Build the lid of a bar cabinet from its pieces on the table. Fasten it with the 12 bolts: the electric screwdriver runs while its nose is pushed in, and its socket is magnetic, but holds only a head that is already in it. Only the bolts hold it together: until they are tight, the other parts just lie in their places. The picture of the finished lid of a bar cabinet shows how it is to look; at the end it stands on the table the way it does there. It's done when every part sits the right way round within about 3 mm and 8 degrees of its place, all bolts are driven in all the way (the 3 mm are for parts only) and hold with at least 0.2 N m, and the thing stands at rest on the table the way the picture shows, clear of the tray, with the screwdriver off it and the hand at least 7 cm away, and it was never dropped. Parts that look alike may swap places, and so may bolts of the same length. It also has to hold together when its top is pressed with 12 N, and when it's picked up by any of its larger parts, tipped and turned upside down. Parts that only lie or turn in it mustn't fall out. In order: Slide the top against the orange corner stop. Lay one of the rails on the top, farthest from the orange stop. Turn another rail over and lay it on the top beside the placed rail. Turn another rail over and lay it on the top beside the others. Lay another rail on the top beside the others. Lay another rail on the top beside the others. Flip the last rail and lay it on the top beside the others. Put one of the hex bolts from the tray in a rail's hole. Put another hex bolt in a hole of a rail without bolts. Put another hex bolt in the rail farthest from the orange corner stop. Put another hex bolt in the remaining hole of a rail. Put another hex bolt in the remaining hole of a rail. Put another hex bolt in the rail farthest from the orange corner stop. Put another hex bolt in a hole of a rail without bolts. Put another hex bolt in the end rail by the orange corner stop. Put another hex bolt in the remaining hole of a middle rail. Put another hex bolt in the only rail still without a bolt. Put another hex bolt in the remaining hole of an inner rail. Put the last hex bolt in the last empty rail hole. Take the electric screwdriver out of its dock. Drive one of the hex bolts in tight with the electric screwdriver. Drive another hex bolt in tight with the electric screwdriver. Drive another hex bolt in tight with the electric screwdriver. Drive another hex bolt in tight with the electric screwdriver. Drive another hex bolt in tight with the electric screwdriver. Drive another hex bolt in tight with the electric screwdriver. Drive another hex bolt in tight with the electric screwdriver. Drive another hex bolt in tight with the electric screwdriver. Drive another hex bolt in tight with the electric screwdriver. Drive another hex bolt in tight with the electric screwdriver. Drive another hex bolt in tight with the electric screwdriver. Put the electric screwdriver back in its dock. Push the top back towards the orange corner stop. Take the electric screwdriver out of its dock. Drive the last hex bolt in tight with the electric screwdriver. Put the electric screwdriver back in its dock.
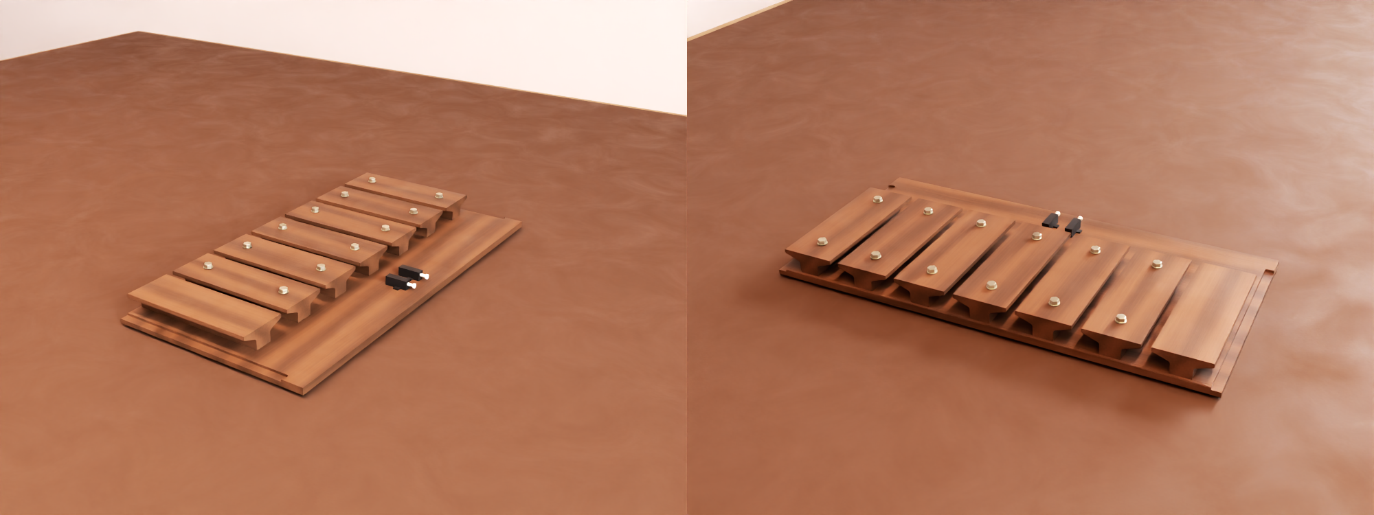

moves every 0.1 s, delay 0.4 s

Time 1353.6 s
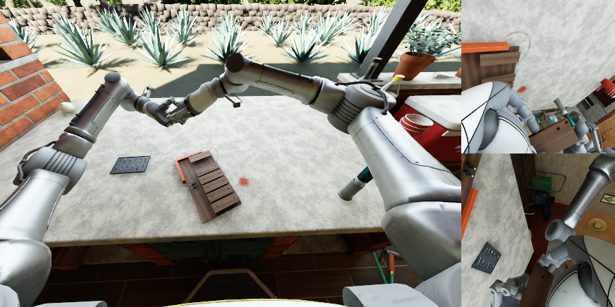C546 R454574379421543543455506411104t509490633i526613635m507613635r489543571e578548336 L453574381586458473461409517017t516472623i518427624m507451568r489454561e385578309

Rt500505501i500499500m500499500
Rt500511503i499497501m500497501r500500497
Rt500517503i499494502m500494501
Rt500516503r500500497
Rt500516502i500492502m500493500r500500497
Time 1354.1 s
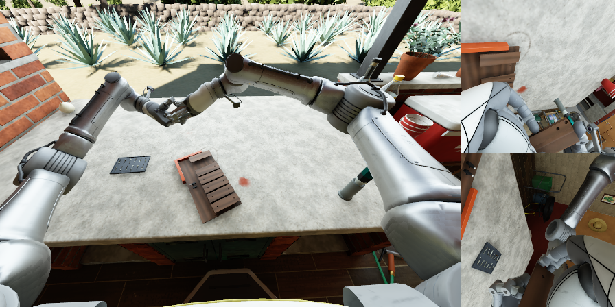C546 R453574379421543543455506411101t509492633i526610635m507609635r489543571e578548336 L453574381586458473461409517017t516472623i518427624m507451568r489454561e385578309

Rt500515502r500500497
Rt499515502r500500497
Rt499515502r500501497
Rt499516502r500501497
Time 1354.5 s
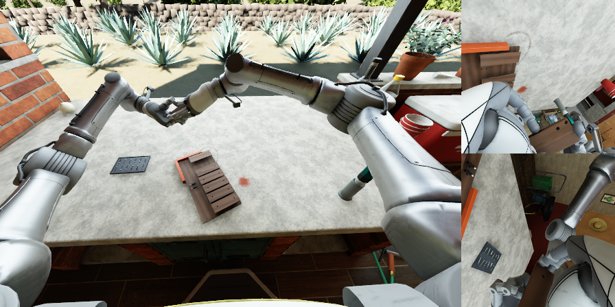C546 R454574380421543544454506411100t509494634i526611635m507610635r489543568e578548336 L453574381586458473461409517017t516472622i518427624m507451568r489454561e385578309

Rt499516502r500501497 Lt502492498i501508497
Rt499516502 Lt500500499i500501500
Rt499516502r500501498 Lt500501500i500499500
Rt499515502r500502499 Lt500501500
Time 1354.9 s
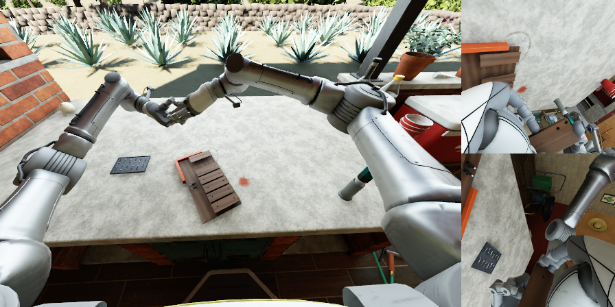C546 R454574380421543543455506411099t509494634i526610635m507609635r489544564e578548336 L453574381586458473461409516017t516472622i518427624m507451568r489454561e385578309

Rt499515502m500493501 Lt500502500i500498500
Rt499515502 Li500498500
Rt499515502 Lt499505500i499495500m500500501r500500501
Rt499515502 Lt499508500i499492500m500501506r500502505
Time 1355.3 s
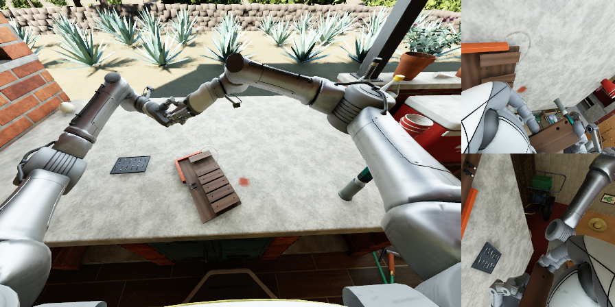C546 R454574380421543543455506411099t509494634i526610635m507609635r489545561e578548336 L453574381586458473461409516017t516472622i518427624m507451568r489454561e385578309

Rt499515502 Li499494500r500503507
Rt499515502 Lm500500507r500502507
Rt499515502 Lt500501500m500500506r500500505
Rt499515502 Lr500500503
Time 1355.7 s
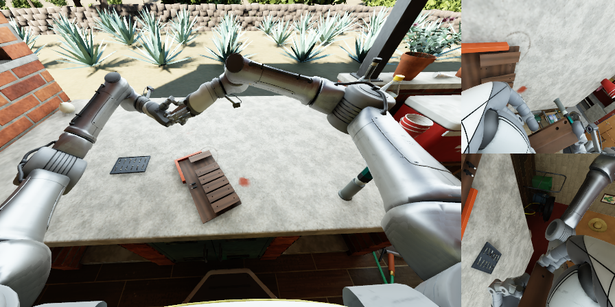C546 R454574379421543543455506411099t509494634i526610635m507609636r489547561e578548336 L453574381586458473461409517023t515476622i518422624m507452569r489454561e385578309

Rt499515502 Lm500501503
Rt499515502 Lr500500501
Rt499515502 Lm500500501
Rt499515502
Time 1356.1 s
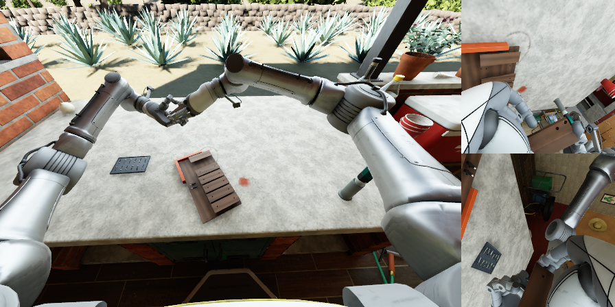C546 R454574380421543543455506411099t509494634i526610635m507609636r489547561e578548336 L453574381586458473461409517030t514481622i517418624m507453578r489456570e385578309

Rt499515502
Rt499515502
Rt499515502
Rt498515502
Rt498515502
Rt498515502
Rt498515502
Rt498515502
Rt498515502
Rt498515502
Rt498515502
Rt498515502
Rt498515502
Rt498515502
Rt498515502
Rt498515502
Rt498515502
Rt498515502
Rt498515502
Rt498515502
Rt498515502
Rt498515502
Rt498515502
Rt498515502
Rt498515501
Rt498515501
Rt498514502
Rt498514502
Rt498514502
Rt498515502
Rt498515502
Rt498515502
Rt498515502
Rt498515502
Rt498515502
Rt498515502
Rt498515502
Rt498515502
Rt497515502i500492502
Rt497515502
Rt497515502
Rt497515502
Rt497515502
Rt498515502
Rt498515502
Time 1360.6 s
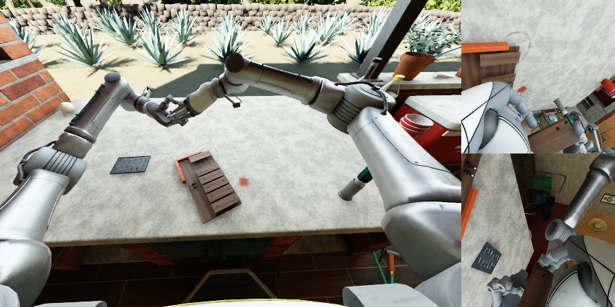C546 R454574380421543543455506411099t509494634i527610635m507609636r489547561e578548336 L453574381586458473461409517030t514481622i517418624m507453580r489456571e385578309

Rt498515502
Rt498515502
Rt498515502
Rt498515502
Rt498515502
Rt498515502
Rt498515502i499492502
Rt498515502
Rt498515502
Rt498515502
Rt498515502
Rt498515502
Rt498515502
Rt498515502
Rt498515502
Rt498515502
Rt498515502
Rt498515502
Rt498515502
Rt498515502
Rt498515502
Rt498515502
Rt498515502
Rt498515502
Rt498514502
Rt498514502
Rt498515502
Rt498515502
Rt498515502
Rt498515502
Rt498515502
Rt498515502
Rt498515502
Rt498515502
Rt498515502
Rt498515502
Rt498515502
Rt498515502
Rt498515502
Rt498515502
Rt498515502
Rt498515502
Rt498515502
Rt498515502
Rt498515502
Rt498515502
Rt498515502
Rt498515502
Rt498515502
Rt498515502
Rt498515502
Rt498515502
Rt498515502
Rt498515502
Rt498515502
Rt498515502
Rt498515502
Rt498515502
Rt498515502
Rt498515502
Rt498515502
Rt498515502
Rt498515502
Rt498515502
Rt498515502
Rt498515502
Rt498515502
Rt498515502
Rt498515502
Rt498515502
Rt498515502
Rt498515502
Rt498515502
Rt498515502
Rt498515502
Rt498515502
Rt498515502
Rt498515502
Rt498515502
Rt498515502
Rt498515502
Rt498515502
Rt498515502
Rt498515502
Rt498515502
Rt498515502
Rt498515502
Rt498515502
Rt498515502
Rt498515502
Rt498515502i499493502
Rt498515502
Rt498515502i499492502
Rt498515502
Rt498515502
Rt498515502
Rt498515502
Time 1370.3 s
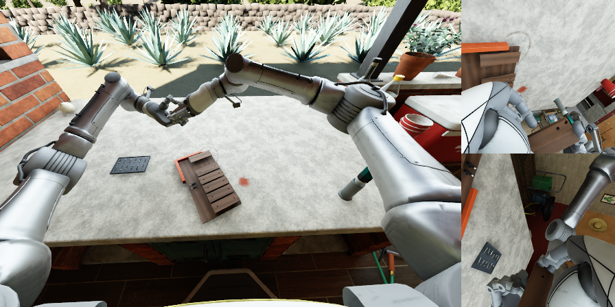C546 R454574380421543543455506411099t509494634i526610636m507609636r489547561e578548336 L453574381586458473461409517030t514481622i517418624m507453580r489456571e385578309

Rt498515502
Rt498515502
Rt498515502
Rt498515502
Rt498515502
Rt498515502
Rt498515502
Rt498515502
Rt498515502
Rt498515502
Rt498515502
Rt498515502
Rt498515502
Rt498515502
Rt498515502
Rt498515502
Rt498515502
Rt498515502
Rt498515502
Rt498515502
Rt498515502
Rt498515502
Rt498515502
Rt498515502
Rt498515502
Rt498515502
Rt498515502
Rt498515502
Rt498515502
Rt498515502
Rt498515502
Rt498515502
Rt498515502
Rt498515502
Rt498515502
Rt498515502
Rt498515502
Rt498515502
Rt498515502
Rt498515502
Rt498515502i499493502
Rt498515502
Rt498515502i499492502
Rt498515502
Rt498515502
Rt498515502
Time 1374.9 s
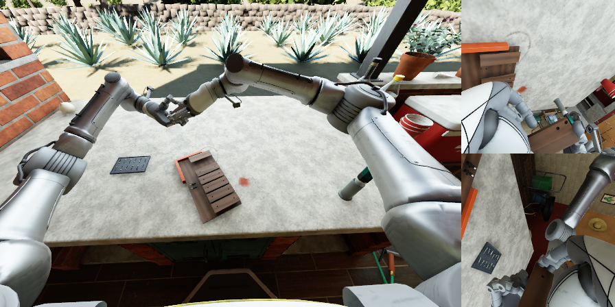C546 R454574380421543543455506411099t509494634i526610636m507609636r489547561e578548336 L453574381586458473461409517030t514481622i517418624m507453580r489456571e385578309

Rt498515502
Rt498515502
Rt498515502
Rt498515502
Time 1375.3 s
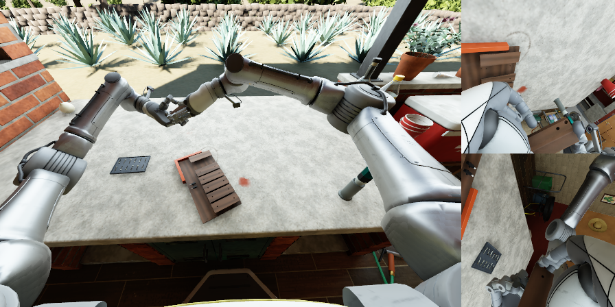C546 R454574380421543543455506411099t509494634i526610636m507609636r489547561e578548336 L453574381586458473461409517030t514481622i517418624m507453580r489456571e385578309

Rt498515502
Rt498515502
Rt498515502
Rt498515502
Rt498515502
Rt498515502
Rt498515502
Rt497515502
Rt497515502
Rt497515502
Rt497515502
Rt497515502
Rt497515502
Rt497515502i500493502
Rt497515502
Rt497515502
Rt497515502
Rt497515502
Rt497515502
Rt497515502
Rt497515502
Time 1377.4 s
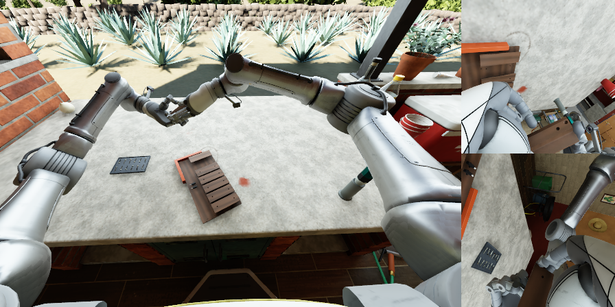C546 R454574380421543543455506411099t509494634i527610636m507609636r489547561e578548336 L453574381586458473461409517030t514481622i517418624m507453580r489456571e385578309

Rt497515502
Rt497515502
Rt497515502
Rt497515502
Rt497515502
Rt498515502
Rt498515502i499492502
Rt498515502
Rt498515502
Rt498515502i499493502
Rt498515502 L500499499
Rt498515502 L497501500
Rt498515502 L492503501
Rt498515502 L485505502501500502500
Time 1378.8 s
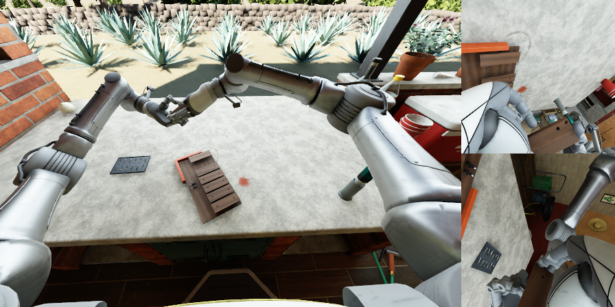C546 R454574380421543543455506411099t509494634i526610636m507609636r489547561e578548336 L453574381586458473461409517030t514481622i517418624m507453580r489456571e385578309

Rt498515502 L478506504502501504500
R502501498498501498500t498515502 L476504504505501508500
R503503497495503495500t498515502 L477500502507502512500
R504504495493504492500t498515502 L480495499508502515500
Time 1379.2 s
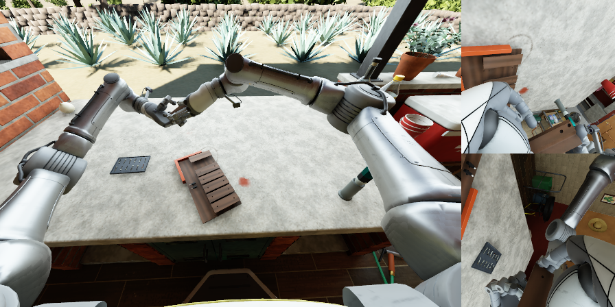C546 R454574380421543543455506411099t509494634i526610636m507609636r489547561e578548336 L450576382587458473461409516030t514481622i517418624m507453580r489456571e385578310

R504506494492504491500t498515502 L485491497509502517500
R504508494491504489500t498515502 L488489496509502517500
R504510494490505488500t498515502 L490489496509502517500e493476500
R504512494489506487500t498515502 L491489496509502517500e491472499
